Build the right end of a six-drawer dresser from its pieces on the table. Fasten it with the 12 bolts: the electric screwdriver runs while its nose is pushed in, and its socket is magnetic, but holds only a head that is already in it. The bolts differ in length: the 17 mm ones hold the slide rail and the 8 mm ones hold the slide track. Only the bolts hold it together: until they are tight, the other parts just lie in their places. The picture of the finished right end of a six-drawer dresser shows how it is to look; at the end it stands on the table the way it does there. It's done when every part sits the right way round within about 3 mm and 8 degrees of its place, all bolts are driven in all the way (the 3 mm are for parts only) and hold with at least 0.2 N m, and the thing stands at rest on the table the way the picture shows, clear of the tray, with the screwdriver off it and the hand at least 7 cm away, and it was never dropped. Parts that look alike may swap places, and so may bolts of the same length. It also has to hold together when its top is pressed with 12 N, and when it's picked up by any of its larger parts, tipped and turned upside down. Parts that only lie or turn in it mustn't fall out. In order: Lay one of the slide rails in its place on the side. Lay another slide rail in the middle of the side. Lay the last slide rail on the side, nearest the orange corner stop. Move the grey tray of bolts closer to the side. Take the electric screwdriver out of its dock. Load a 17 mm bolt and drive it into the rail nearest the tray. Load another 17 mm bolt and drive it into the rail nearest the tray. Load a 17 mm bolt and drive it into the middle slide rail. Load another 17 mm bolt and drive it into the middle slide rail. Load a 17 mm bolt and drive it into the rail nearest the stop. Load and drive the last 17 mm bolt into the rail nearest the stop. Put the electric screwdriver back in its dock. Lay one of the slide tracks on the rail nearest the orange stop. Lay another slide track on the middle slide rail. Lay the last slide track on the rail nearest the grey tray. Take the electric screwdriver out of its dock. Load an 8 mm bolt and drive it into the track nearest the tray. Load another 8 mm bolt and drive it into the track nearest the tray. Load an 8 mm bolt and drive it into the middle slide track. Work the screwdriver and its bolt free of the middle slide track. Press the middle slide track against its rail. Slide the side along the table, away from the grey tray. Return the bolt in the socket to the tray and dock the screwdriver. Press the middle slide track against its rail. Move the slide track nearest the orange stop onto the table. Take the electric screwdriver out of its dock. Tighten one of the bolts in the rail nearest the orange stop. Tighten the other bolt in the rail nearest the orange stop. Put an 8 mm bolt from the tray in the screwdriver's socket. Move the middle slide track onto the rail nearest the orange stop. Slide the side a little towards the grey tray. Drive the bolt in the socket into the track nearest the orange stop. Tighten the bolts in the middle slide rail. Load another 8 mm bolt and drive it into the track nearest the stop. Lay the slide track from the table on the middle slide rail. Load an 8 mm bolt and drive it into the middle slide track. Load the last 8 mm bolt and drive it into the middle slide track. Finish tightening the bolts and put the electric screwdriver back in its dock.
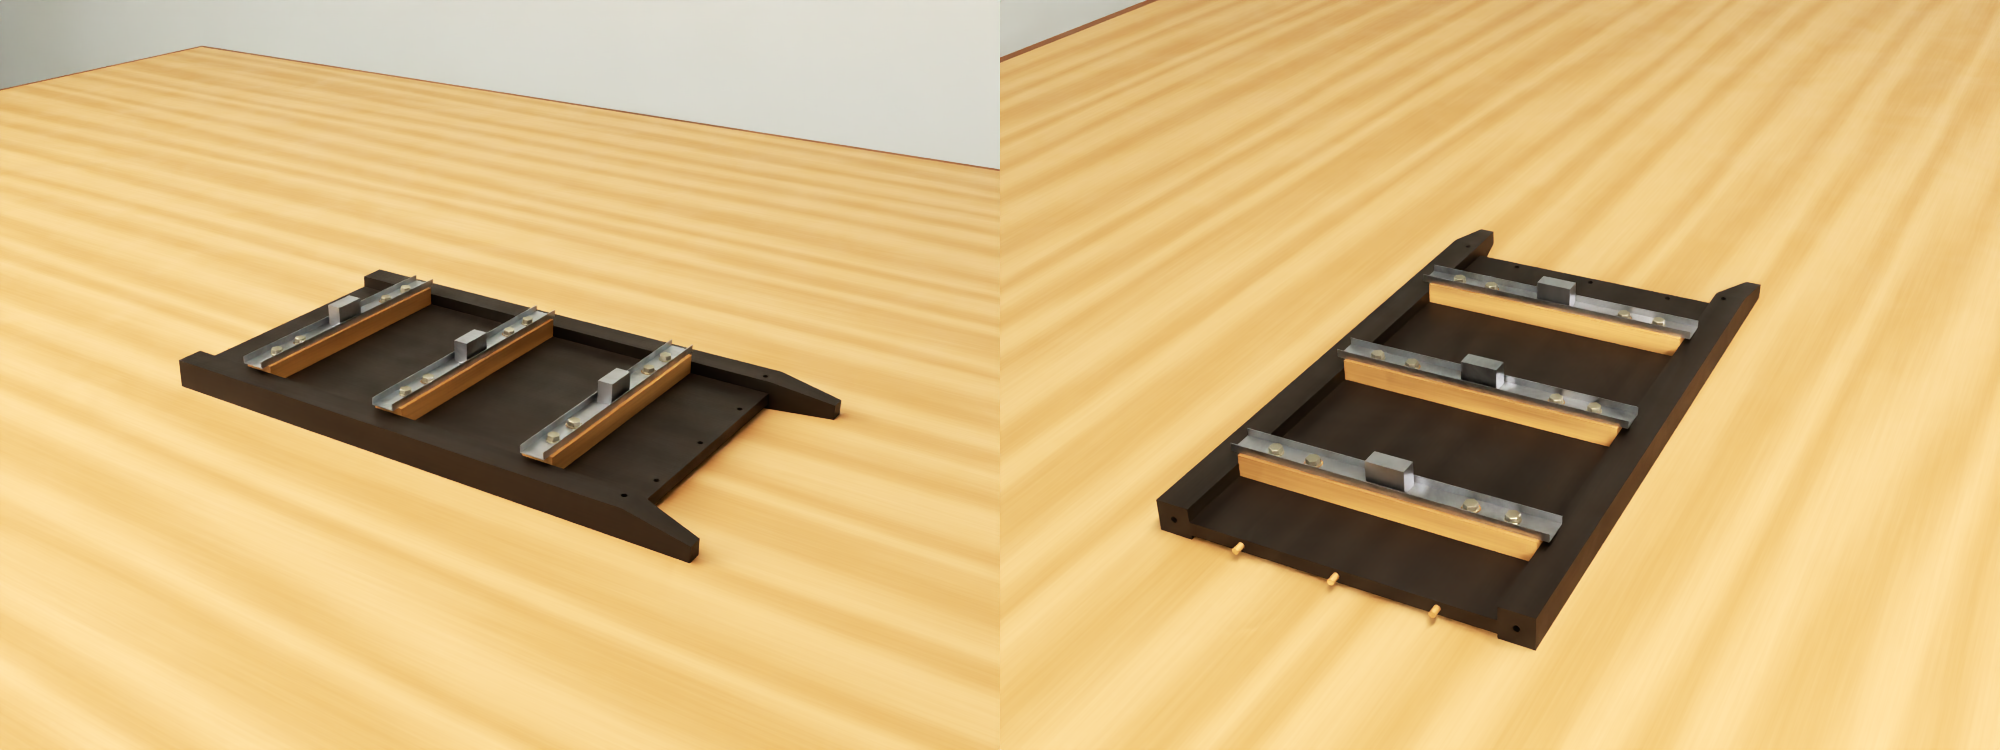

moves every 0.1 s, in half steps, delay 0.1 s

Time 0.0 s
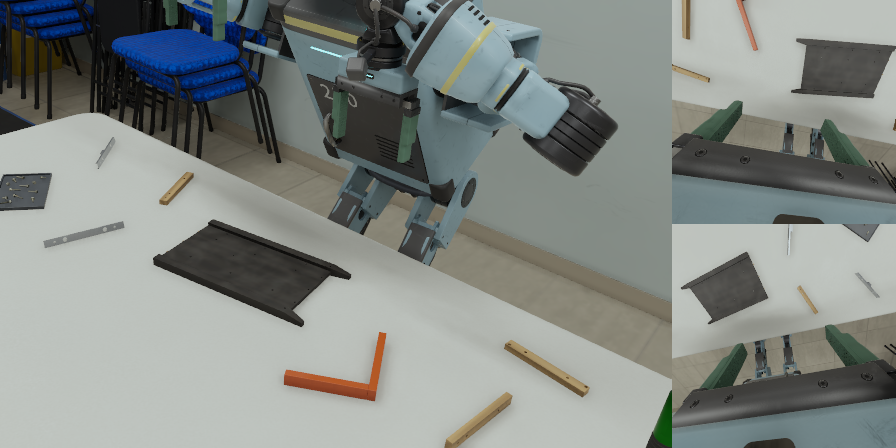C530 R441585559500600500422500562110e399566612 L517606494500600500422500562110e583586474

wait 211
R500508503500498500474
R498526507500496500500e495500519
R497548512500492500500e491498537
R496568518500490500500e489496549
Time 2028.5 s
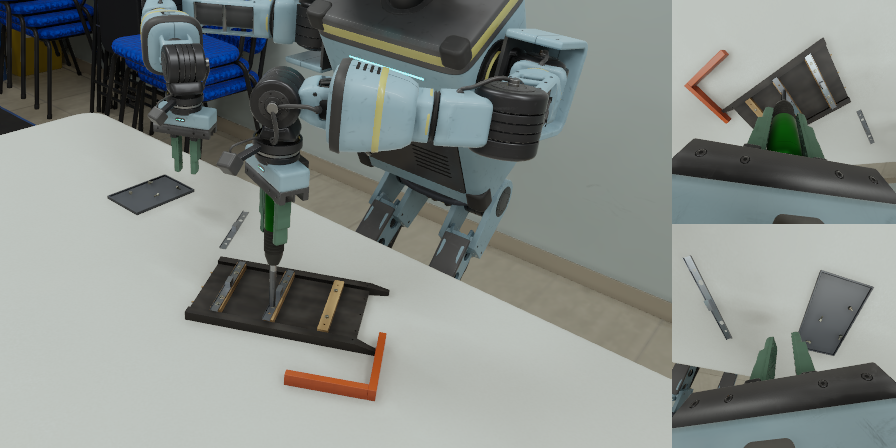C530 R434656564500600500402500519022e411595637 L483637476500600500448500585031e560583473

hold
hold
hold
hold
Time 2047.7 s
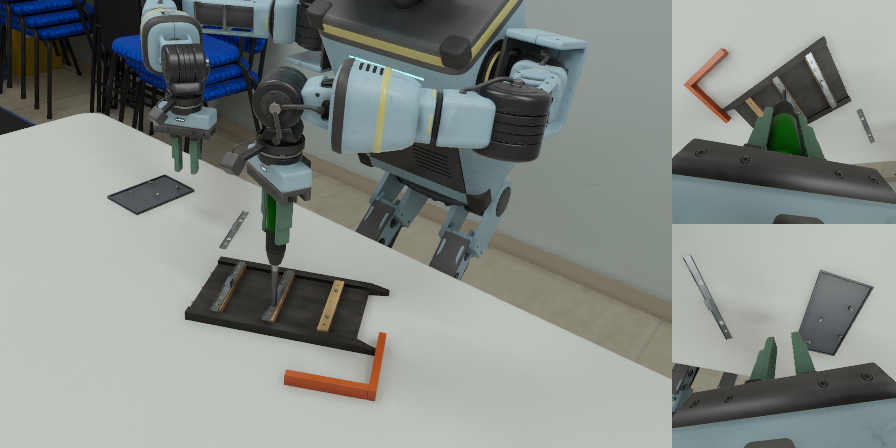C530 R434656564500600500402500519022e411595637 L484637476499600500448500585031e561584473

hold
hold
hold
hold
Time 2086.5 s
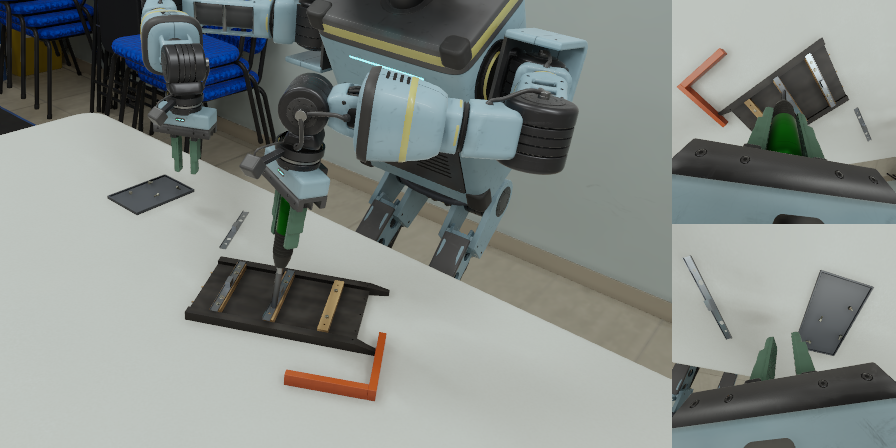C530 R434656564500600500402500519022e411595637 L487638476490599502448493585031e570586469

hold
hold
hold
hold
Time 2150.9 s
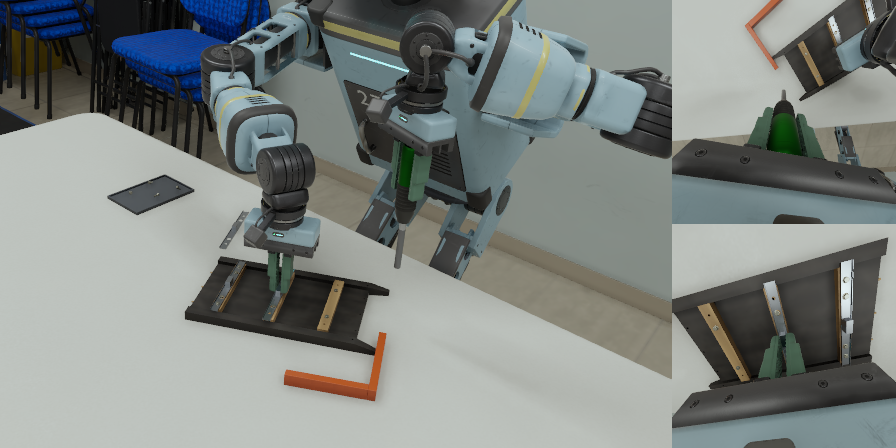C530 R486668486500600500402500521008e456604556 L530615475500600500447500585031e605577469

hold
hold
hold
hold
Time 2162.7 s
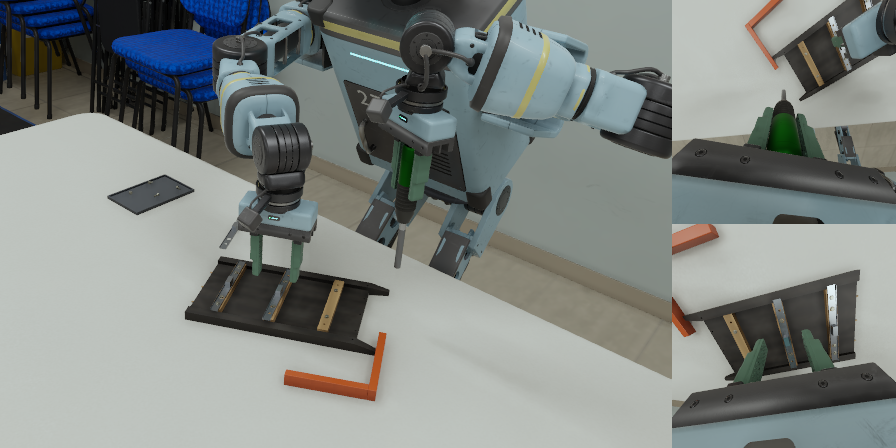C530 R484657480500600500402500521049e461598553 L530615475500600500447500585031e605577469

R481498543
R468494566502504499500
R462492581502506499500e409486556
R458490589 Le501496502
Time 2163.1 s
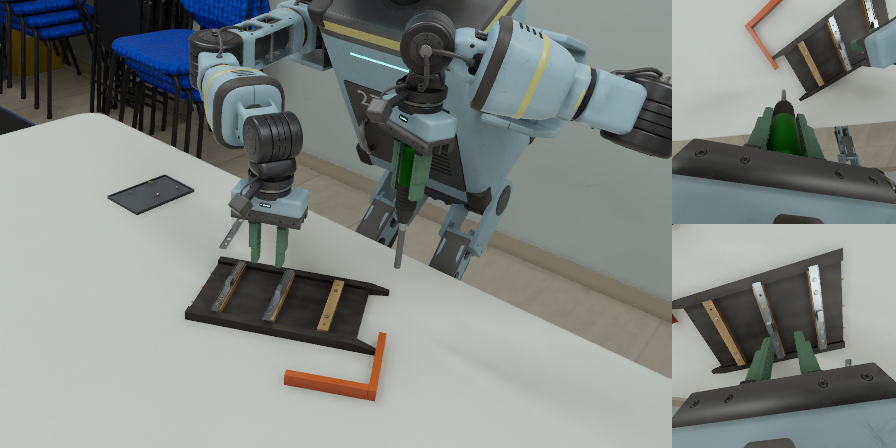C530 R479656490500600500403500523030e450598559 L530615475500600500447500585031e605577469

R458490592500504500500
R458488592500506500500
R457494595502506499500
R459492591502506499500
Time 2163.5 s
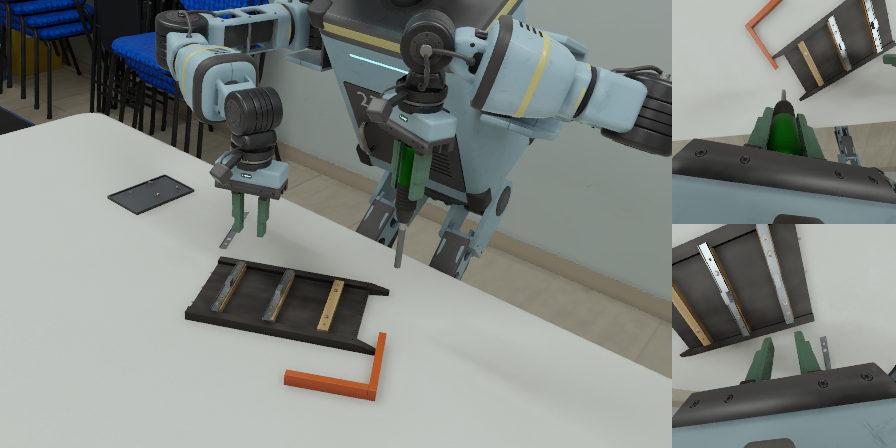C530 R470655510500600500404500527030e432594574 L530615475500600500447500585031e605576469

R460494588
R463496585502504499500
R467496577502504499500
R474496561503504500500
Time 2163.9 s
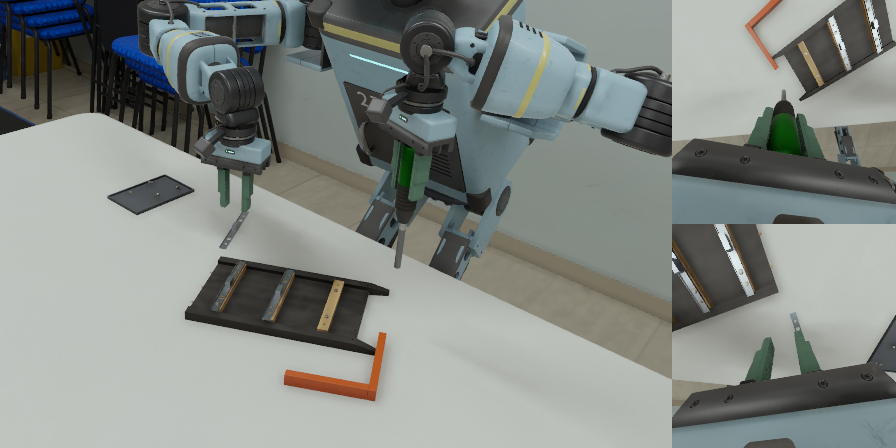C530 R462653528500600499405500530030e420594591 L530615475500600500447500585031e605576469

R482496539
R491498517
hold
hold
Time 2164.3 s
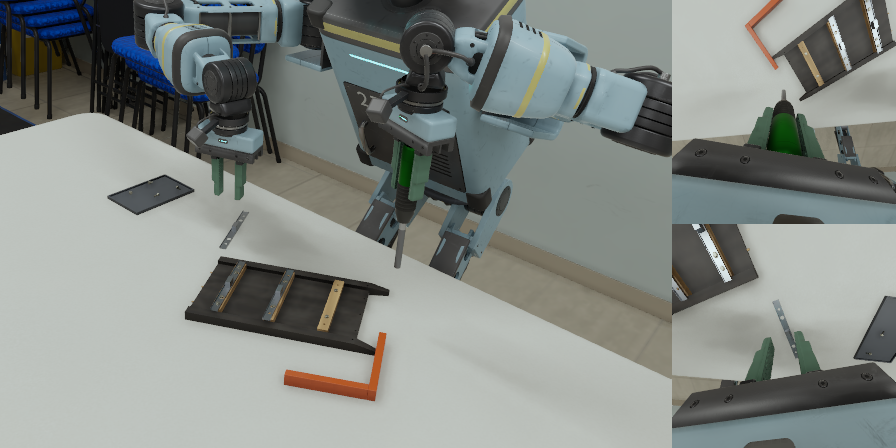C530 R459653535500600500405500531030e416593599 L530615475500600500447500585031e605576469

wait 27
L497498500
L483502498
L465508497
L442516500
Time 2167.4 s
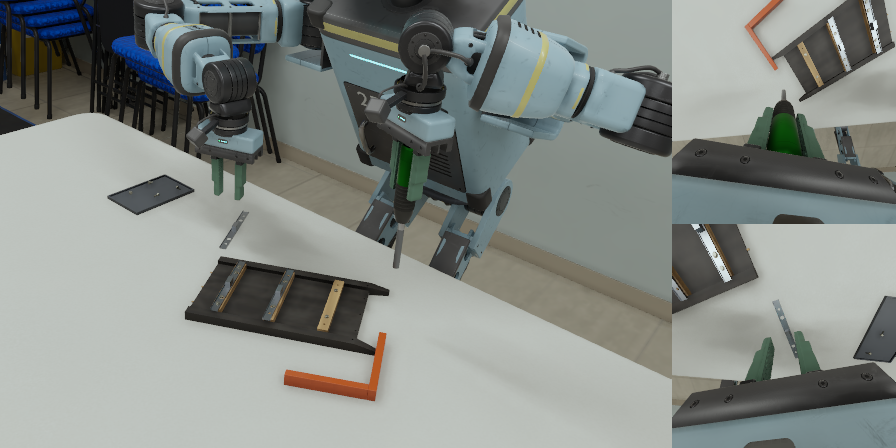C530 R459653535500600501405500531030e416593599 L529615475500600500447500585031e604576469

L423522502
L416524503
L413524502e420500502
L412522501
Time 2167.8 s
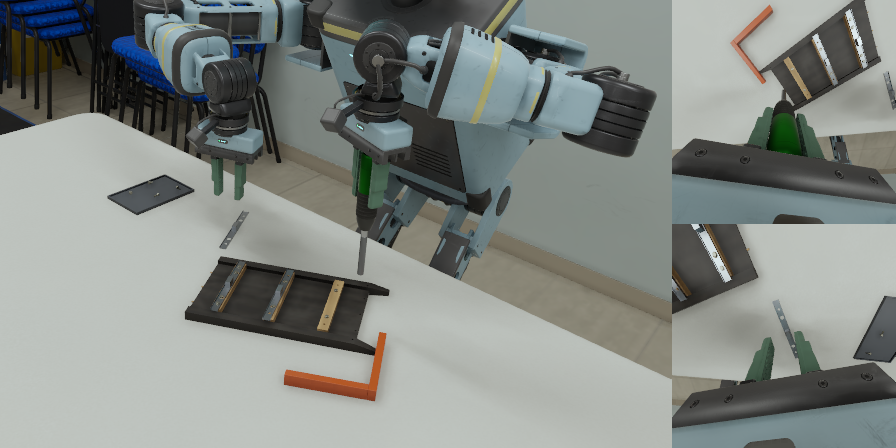C530 R459653535500600501405500531030e416593599 L514619475501600500447500585031e589577468

L409522500
L410526499
L415520498
L424524501
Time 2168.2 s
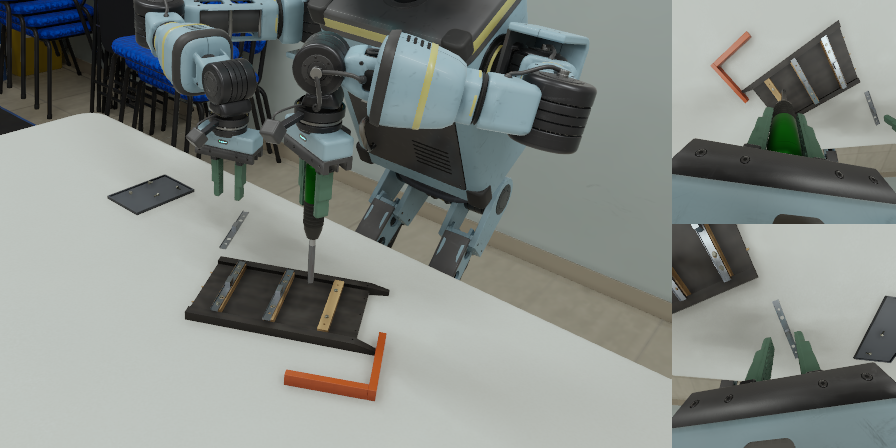C530 R459653535500600501405500531030e417592599 L495625475501600500447500585031e571578470

L440528501e444508519
L467530500
L489526499
L500516497
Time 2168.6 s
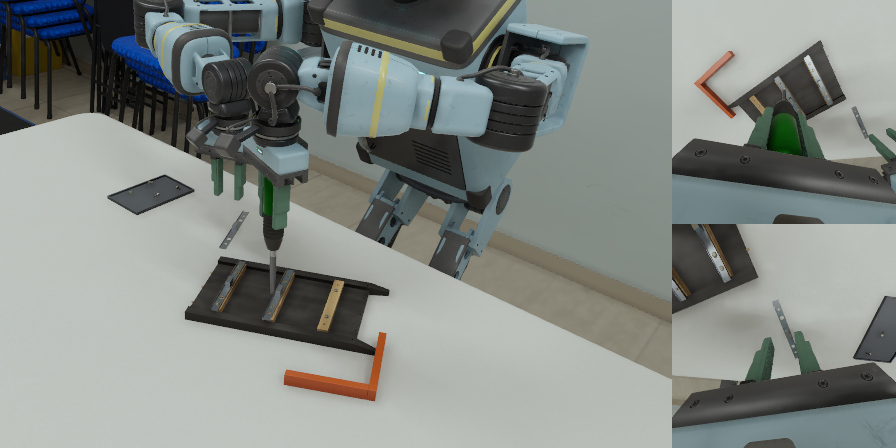C530 R458653535500600501405500531030e417593599 L482631476501600500447500585031e559581474

hold
hold
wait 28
L501498502
L505504506
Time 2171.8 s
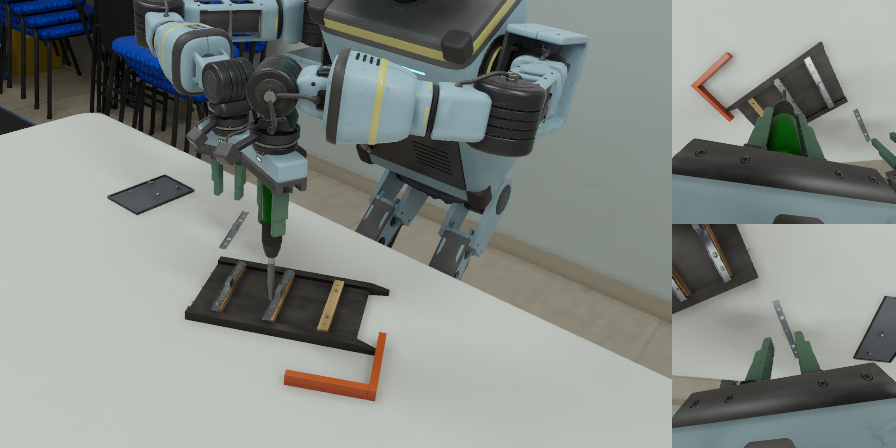C530 R459653535500600501405500531030e417592599 L482633475500600500447500585031e559582474

L509508511
L506512508
L502510503
L502508499
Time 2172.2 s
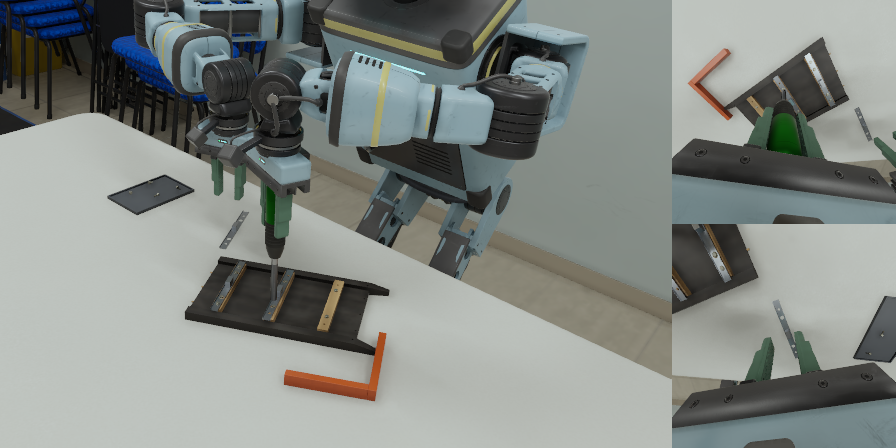C530 R459653535500600501405500531030e417592599 L483635477500600500447500585031e560583473

L502506499
hold
hold
L500498500
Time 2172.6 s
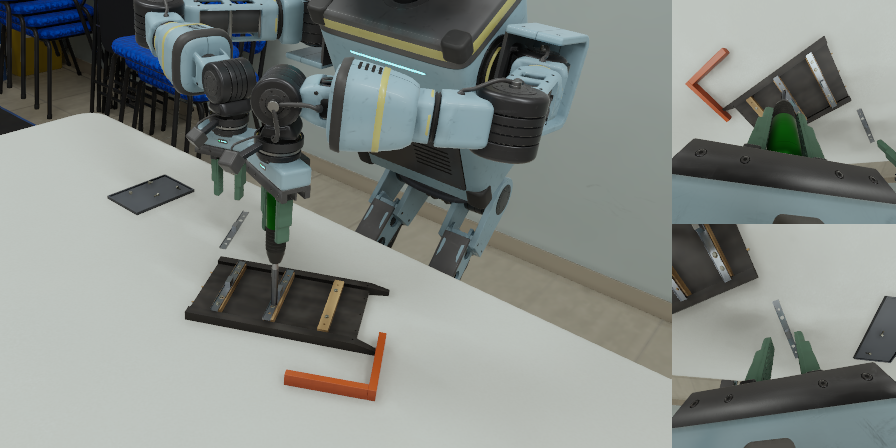C530 R459653535500600501405500531030e417592599 L484637477500600500447500585031e560584473

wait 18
L499500498
hold
L500500500
L501502502
L500502500
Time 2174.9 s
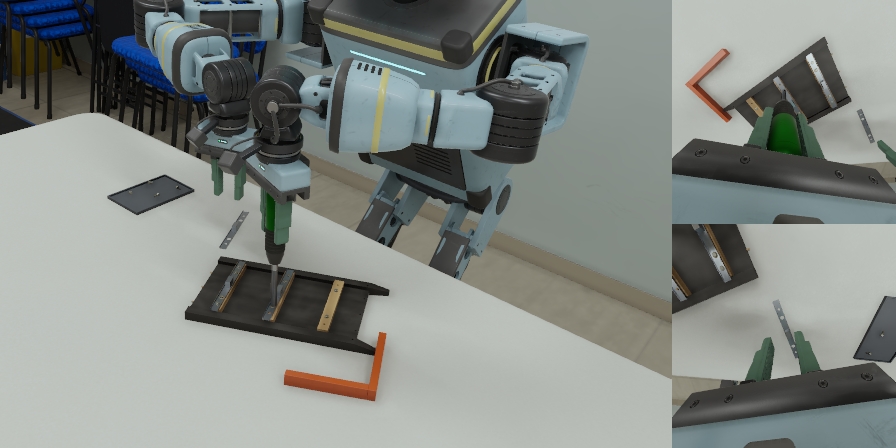C530 R459653535500600501405500531030e417592599 L483637476500600500447500585031e560584473

L500502500
hold
hold
hold
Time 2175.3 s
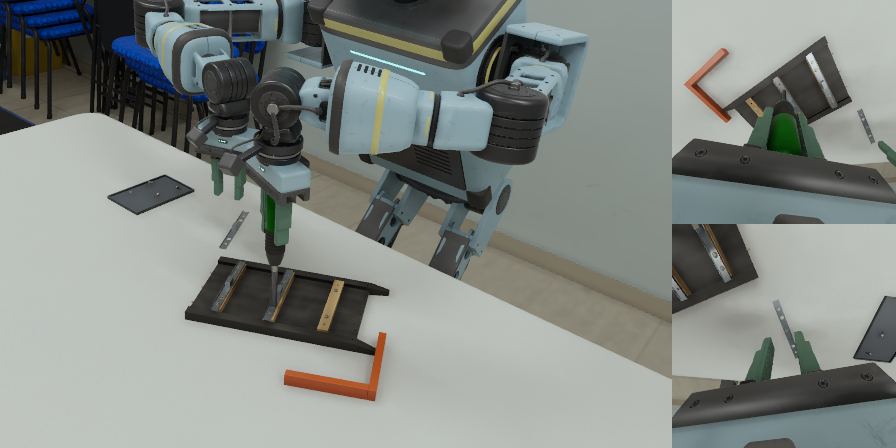C530 R459653535500600501405500531030e417592599 L484638476500600500447500585031e560584473

hold
hold
hold
hold
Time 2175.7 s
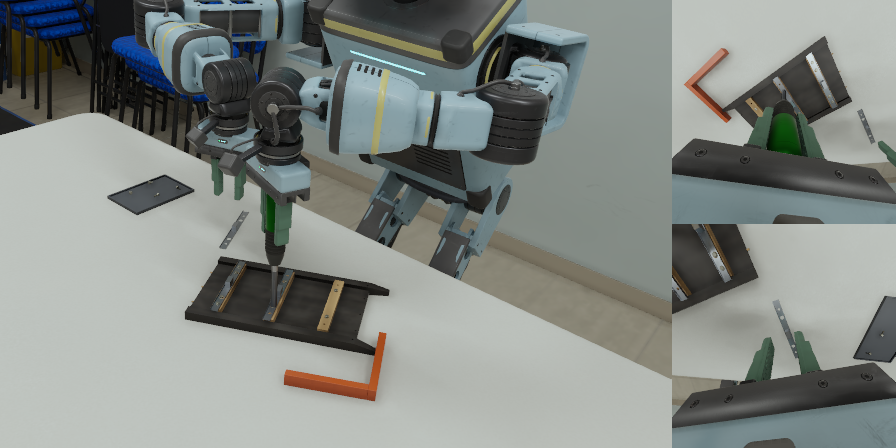C530 R459653535500600501405500531030e417592599 L484638476500600500447500585031e560584473

L500502500
hold
hold
hold
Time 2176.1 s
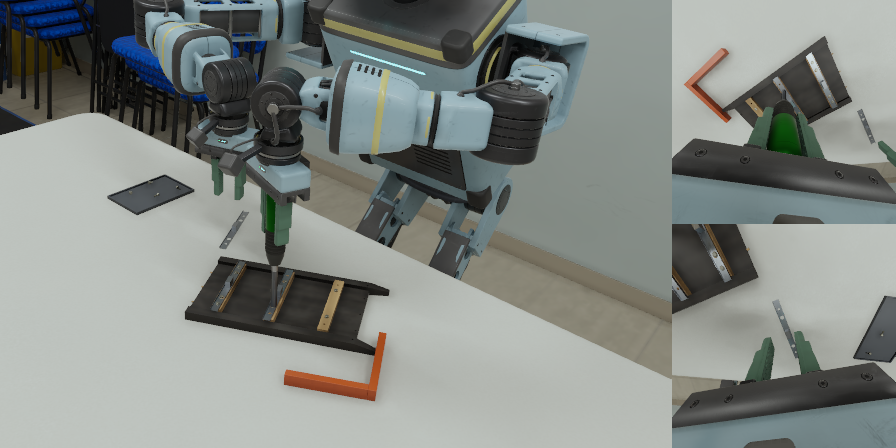C530 R459653535500600501405500531030e417592599 L484638476500600500447500585031e560584473

hold
hold
hold
hold
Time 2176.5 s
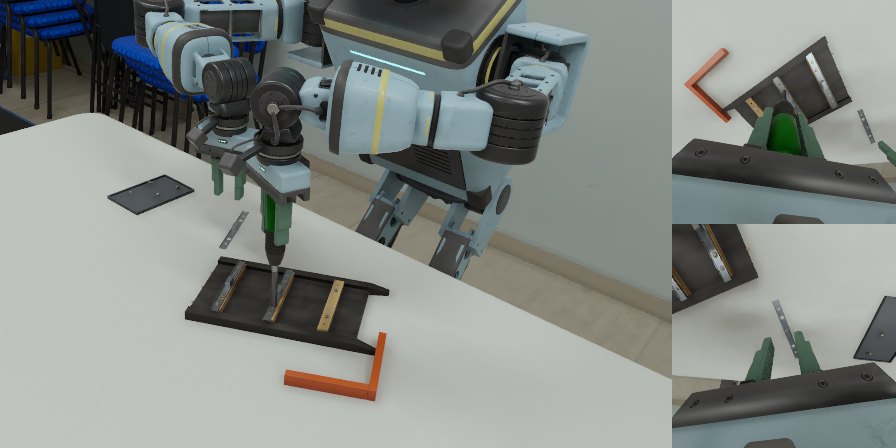C530 R459653535500600501405500531030e417592599 L484638476500600500447500585031e560584473

hold
hold
hold
hold
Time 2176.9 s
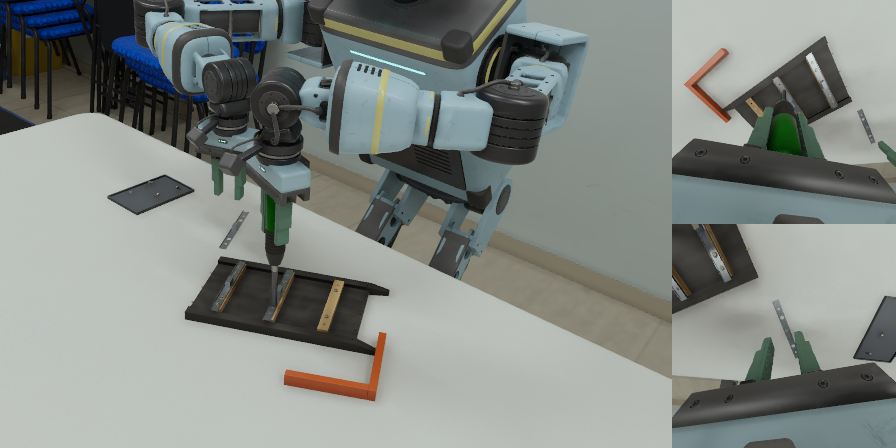C530 R459653535500600501405500531030e417592599 L484638476500600500447500585031e560584473

hold
hold
hold
hold
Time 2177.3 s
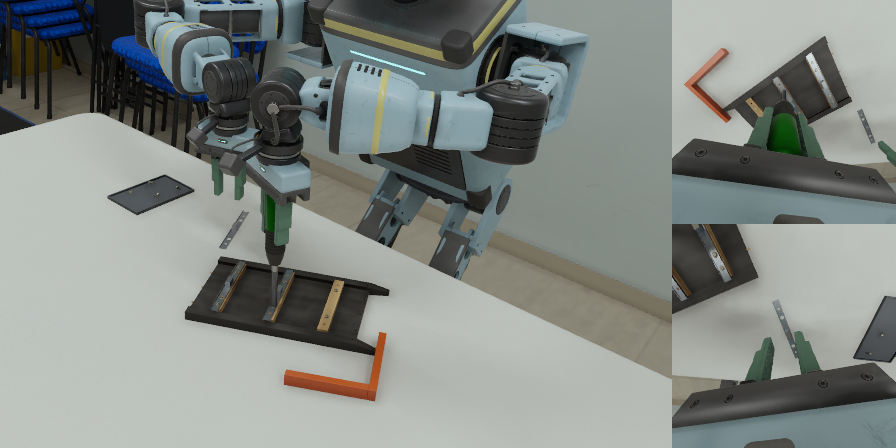C530 R459653535500600501405500531030e417592599 L484638476500600500447500585031e560584473

hold
hold
hold
hold
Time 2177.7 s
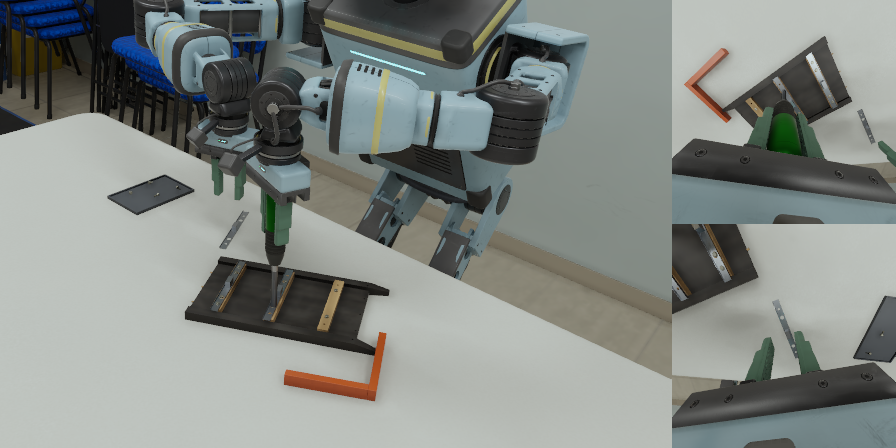C530 R459653535500600501405500531030e417592599 L484638476500600500447500585031e560584473

hold
hold
hold
hold
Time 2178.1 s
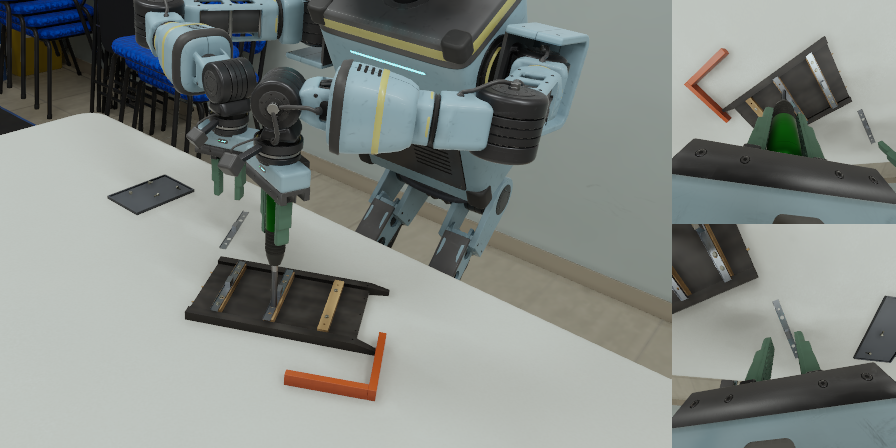C530 R459653535500600501405500531030e417592599 L484638476500600500447500585031e560584473

hold
hold
hold
hold
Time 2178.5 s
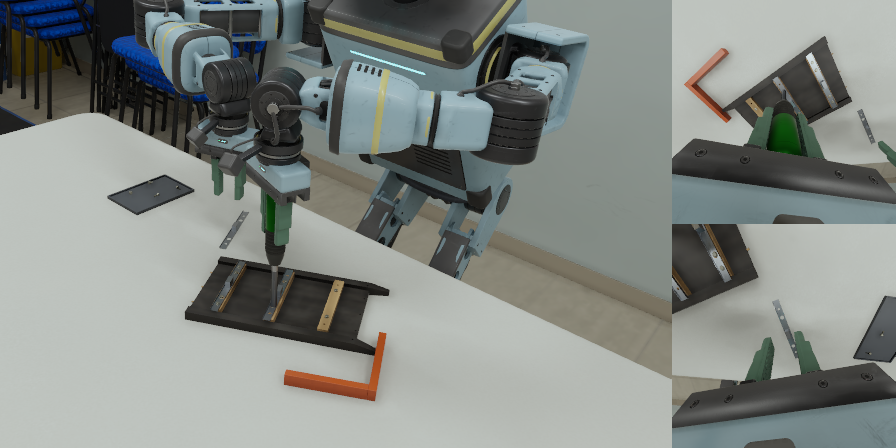C530 R459653535500600501405500531030e417592599 L484638476500600500447500585031e560584473

hold
hold
hold
hold
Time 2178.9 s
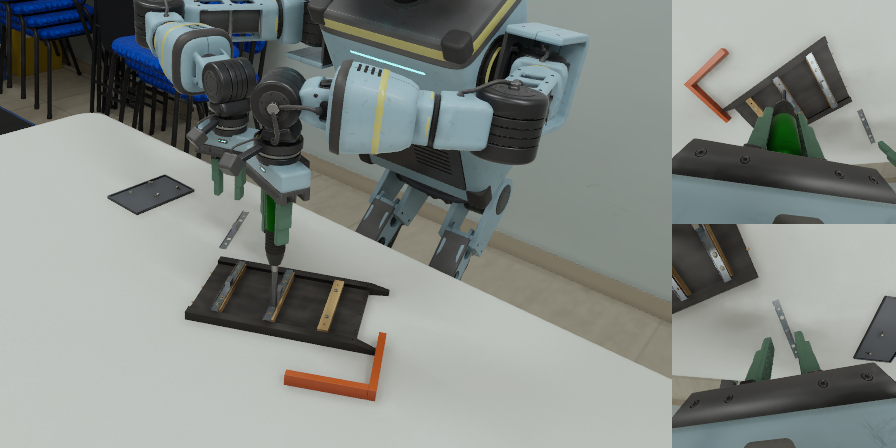C530 R459653535500600501405500531030e417592599 L484638476500600500447500585031e560584473

hold
hold
hold
hold
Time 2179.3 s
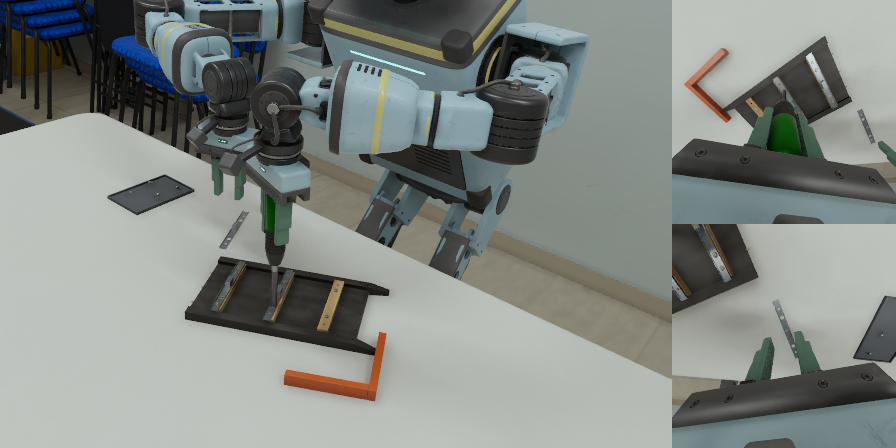C530 R459653535500600501405500531030e417592599 L484638476500600500447500585031e560584473

hold
hold
hold
hold
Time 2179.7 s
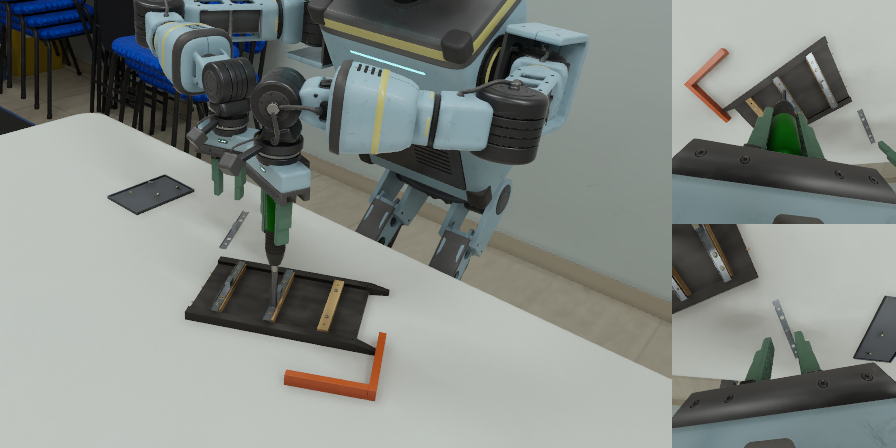C530 R459653535500600501405500531030e417592599 L484638476500600500447500585031e560584473

hold
hold
hold
hold
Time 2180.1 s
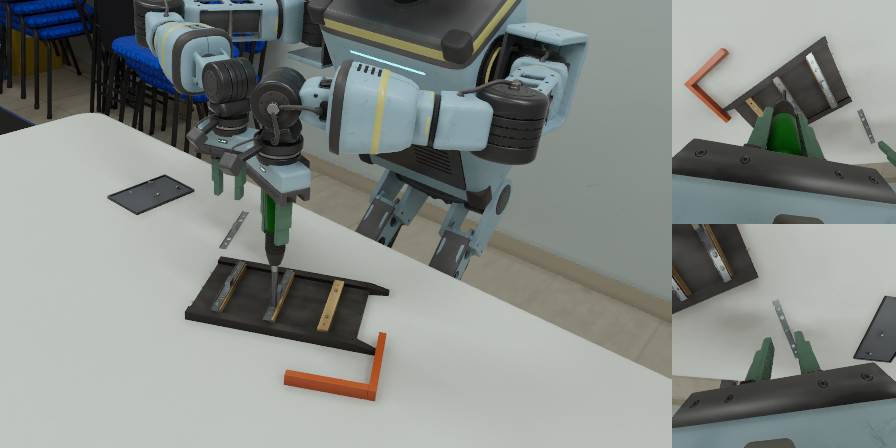C530 R459653535500600501405500531030e417592599 L484638476500600500447500585031e560584473

hold
hold
hold
hold
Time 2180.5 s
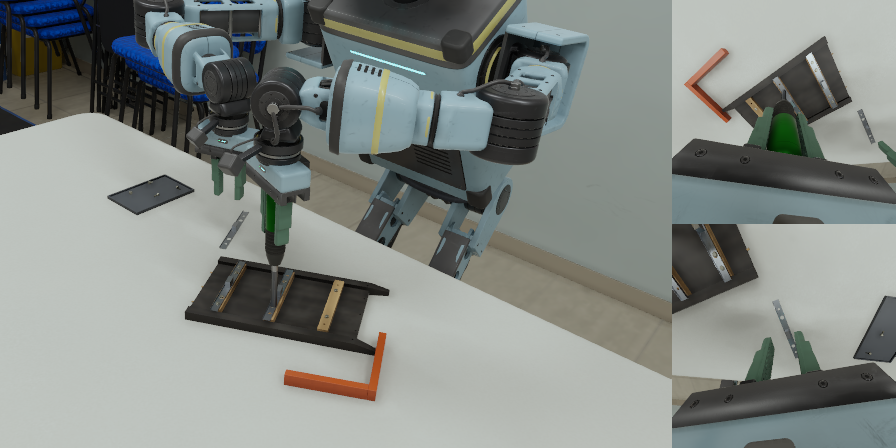C530 R459653535500600501405500531030e417592599 L484638476500600500447500585031e560584473

hold
hold
hold
hold
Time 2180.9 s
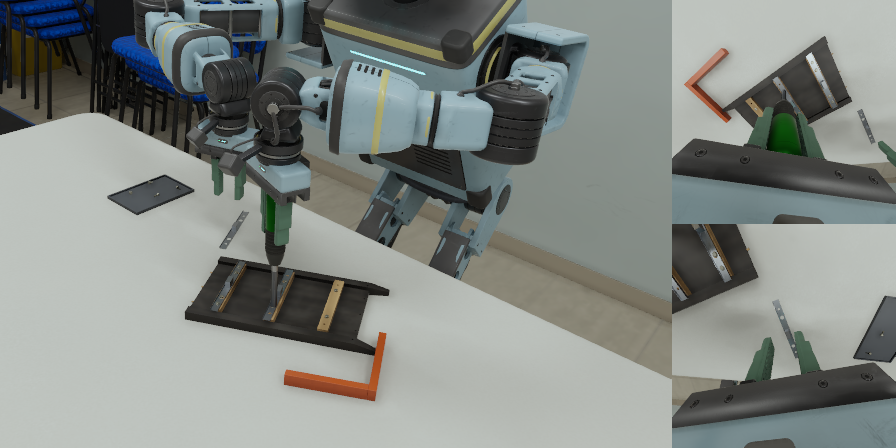C530 R459653535500600501405500531030e417592599 L484638476500600500447500585031e560584473

hold
hold
hold
hold
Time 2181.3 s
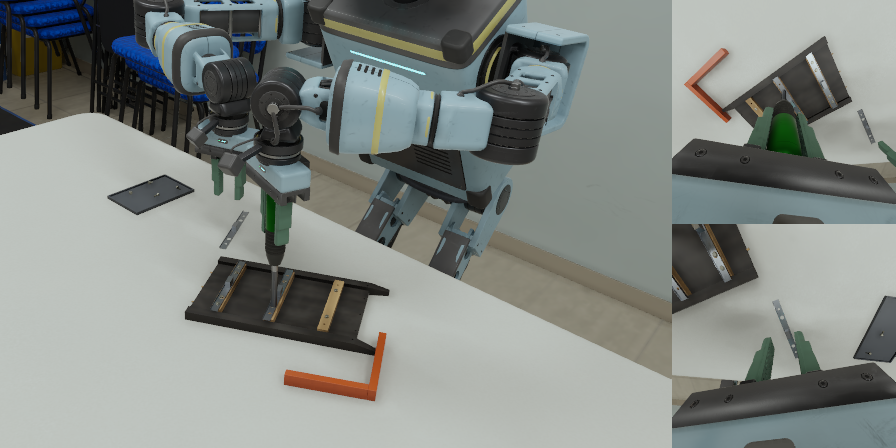C530 R459653535500600501405500531030e417592599 L484638476500600500447500585031e560584473

hold
hold
hold
hold
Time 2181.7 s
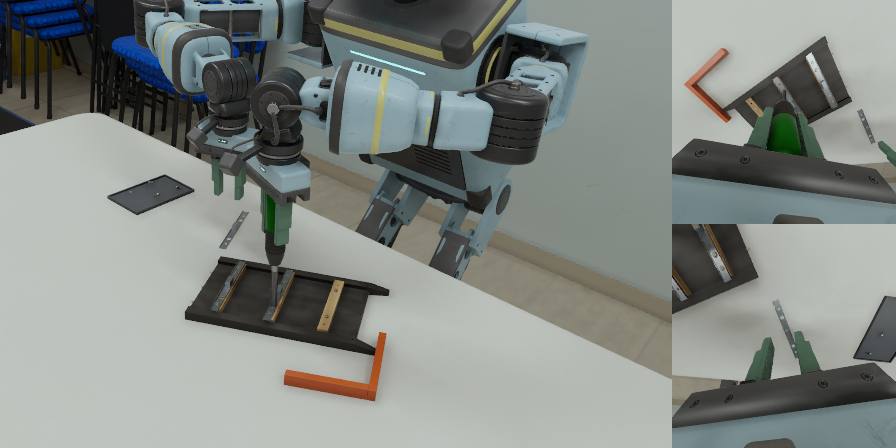C530 R459653535500600501405500531030e417592599 L484638476500600500447500585031e560584473

hold
hold
hold
hold
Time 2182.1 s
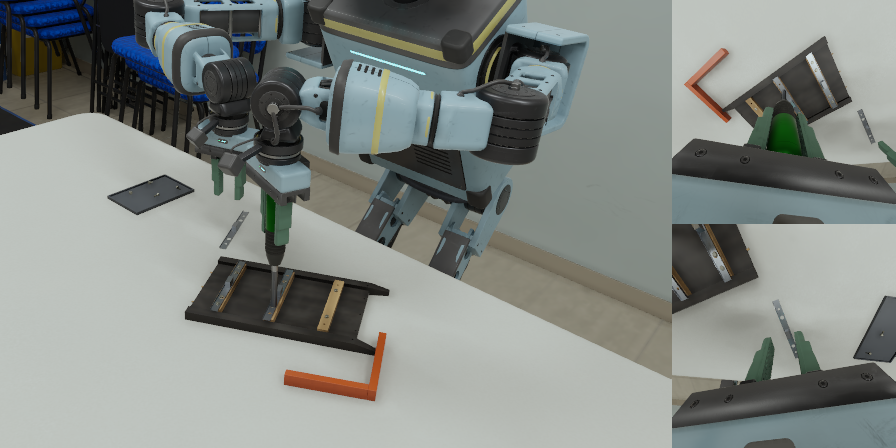C530 R459653535500600501405500531030e417592599 L484638476500600500447500585031e560584473

hold
hold
hold
hold
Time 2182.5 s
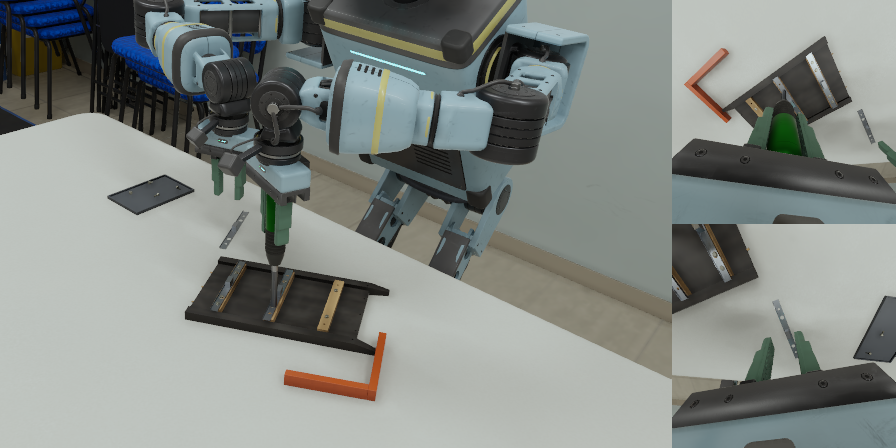C530 R459653535500600501405500531030e417592599 L484638476500600500447500585031e560584473

hold
hold
hold
hold
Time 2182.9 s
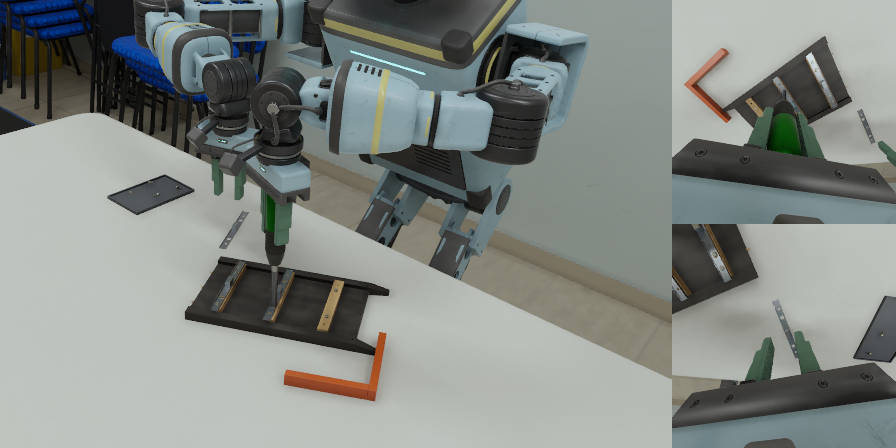C530 R459653535500600501405500531030e417592599 L484638476500600500447500585031e560584473

hold
hold
hold
hold
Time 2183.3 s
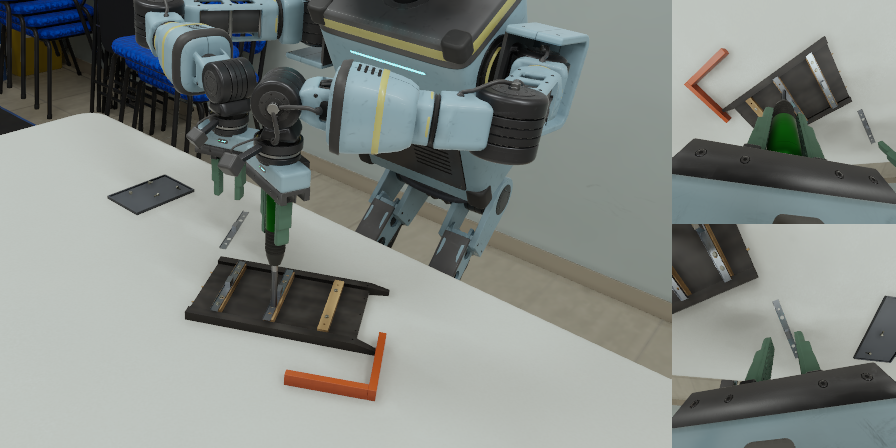C530 R459653535500600501405500531030e417592599 L484638476500600500447500585031e560584473

hold
hold
hold
hold
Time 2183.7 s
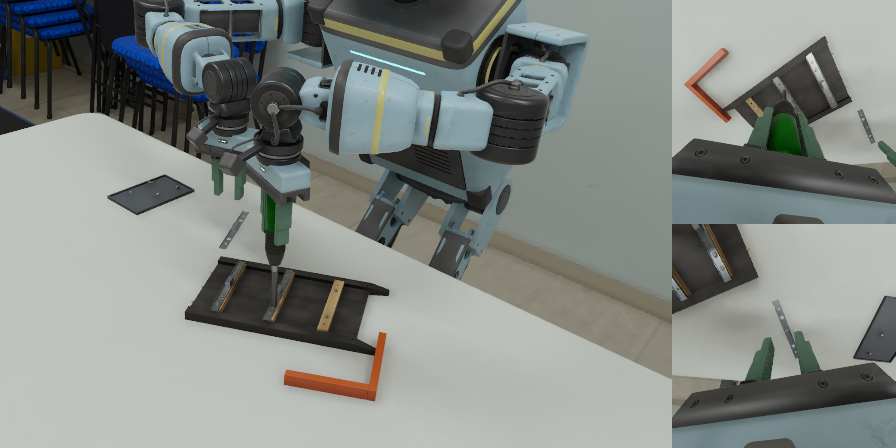C530 R459653535500600501405500531030e417592599 L484638476500600500447500585031e560584473

hold
hold
hold
hold
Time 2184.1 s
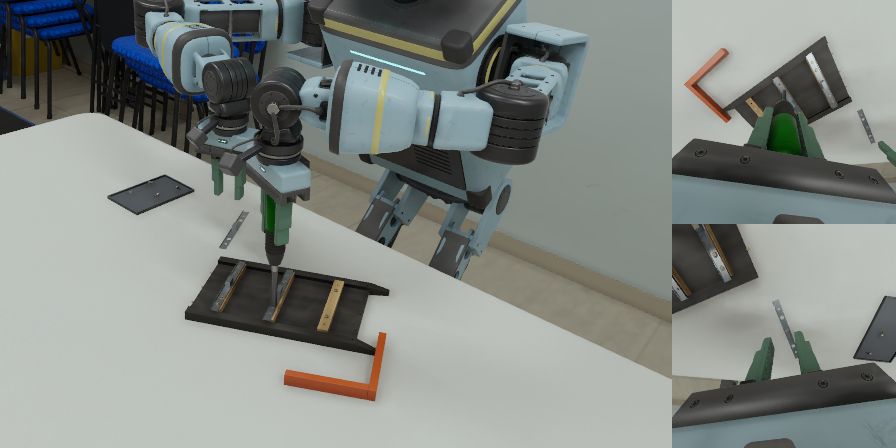C530 R459653535500600501405500531030e417592599 L484638476500600500447500585031e560584473

hold
hold
hold
hold
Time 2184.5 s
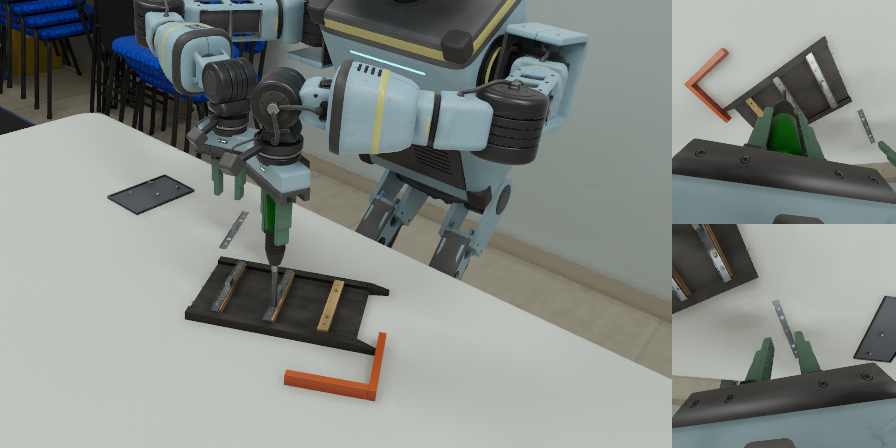C530 R459653535500600501405500531030e417592599 L484638476500600500447500585031e560584473

hold
hold
hold
L500504500
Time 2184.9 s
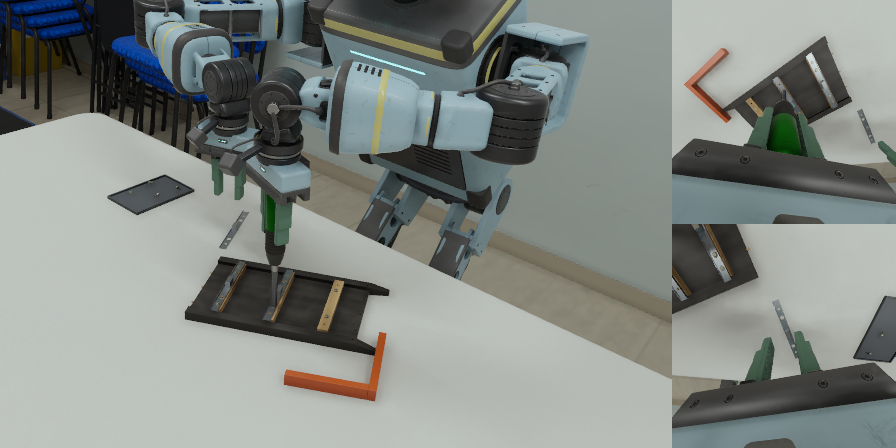C530 R459653535500600501405500531030e417592599 L484638476500600500447500585031e560584473

L500508500
hold
L500508500
L500508500
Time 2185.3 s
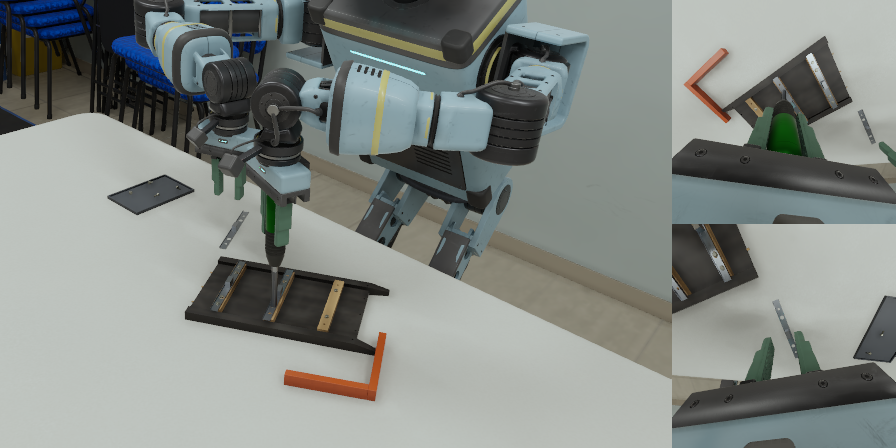C530 R459653535500600501405500531030e417592599 L484638476500600500447500585031e560585473

L500510500
hold
hold
L500508500
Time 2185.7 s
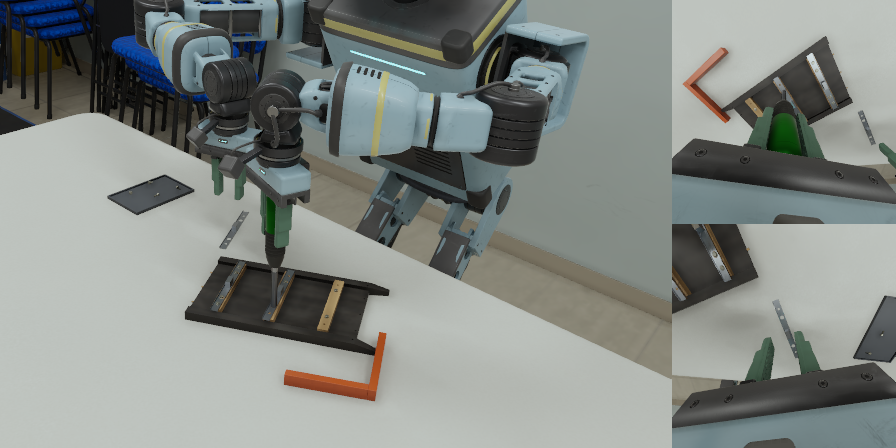C530 R459653535500600501405500531030e417592599 L484639476500600500447500585031e560585473

hold
hold
hold
L500506500
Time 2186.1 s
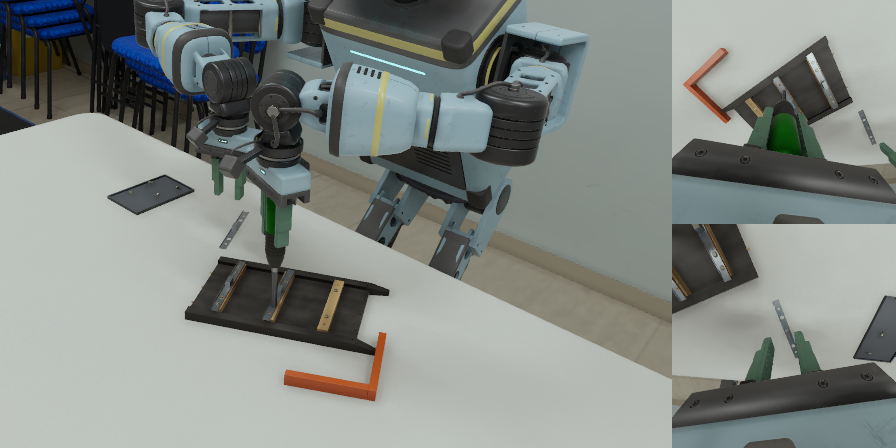C530 R459653536500600501405500531030e417592599 L484639477500600500447500585031e560585473

L502504499
L500502497
R500500500 L500500497
L500502500500502500500
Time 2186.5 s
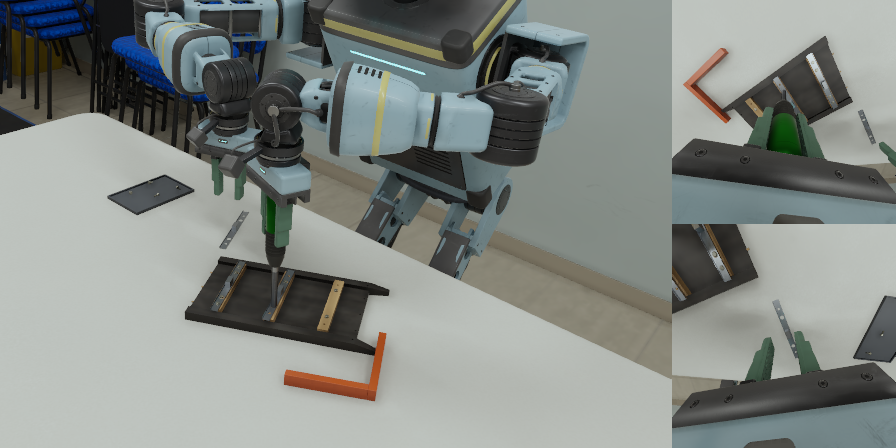C530 R459653536500600501405500531030e417592599 L484638476500600500447500585031e560585473

hold
hold
hold
hold
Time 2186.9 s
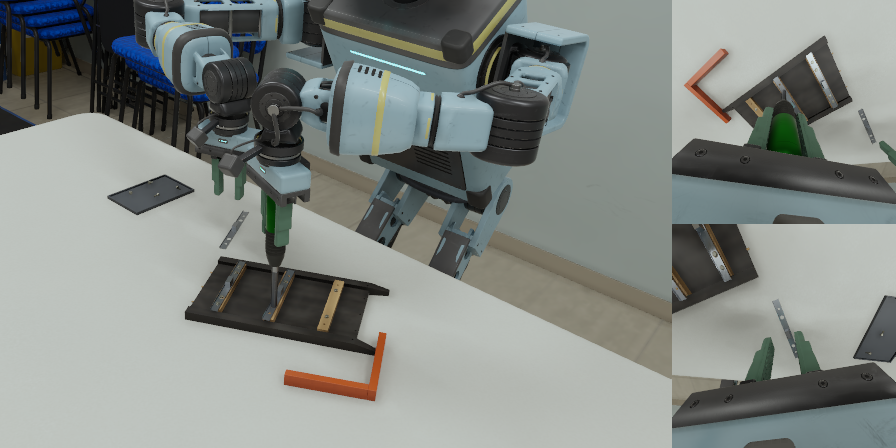C530 R459653536500600501405500531030e417592599 L484638476500600500448500585031e560585473

hold
hold
hold
hold
